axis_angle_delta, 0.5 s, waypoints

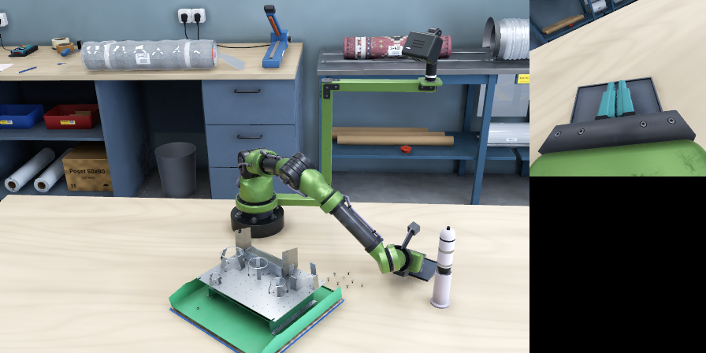R 189 470 21, -78 44 -45, 49 87 0, 6. Camera 1553 246 907, -90 -13 -42, -12 99 -4

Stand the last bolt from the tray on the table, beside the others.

position: 0.1 -0.2 1.6; rotation: -0.40 -0.92 0.00 0.7; gripper: 0.0
